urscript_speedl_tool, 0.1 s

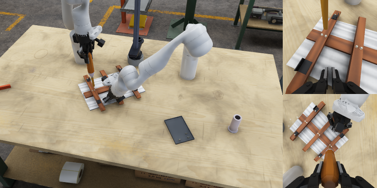R -254 763 1005, 1 100 0, -32 0 -95, 30. L -167 981 942, -41 82 41, 67 -4 74, 8. Camera 1014, 0 71 70, 100 0 0

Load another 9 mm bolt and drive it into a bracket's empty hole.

speedl(in_tool([0.000, 0.000, 0.000, 0.00, 0.00, 0.00]), a=5) # right
rq_move(255) # right
speedl(in_tool([0.000, 0.000, 0.000, 0.00, 0.00, 0.00]), a=5) # left
rq_move(228) # left
